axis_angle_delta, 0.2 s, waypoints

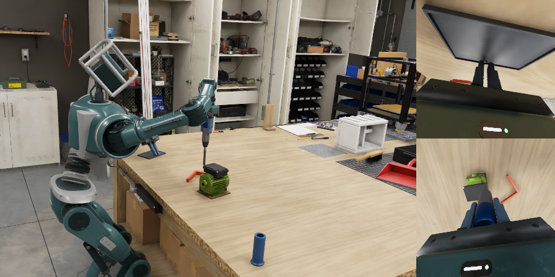R 485 -144 306, 0 0 -100, -27 96 0, 35. L 463 402 19, 24 -57 -78, 92 39 0, 9. Base. Camera -415 -1737 795, 48 83 -28, 87 -48 6

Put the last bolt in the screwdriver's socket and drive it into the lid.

right position: 0.0 0.0 0.1; gripper: 0.0
left rotation: 0.22 0.97 -0.08 0.2; gripper: 1.0
base: 0.0 0.0 0.0
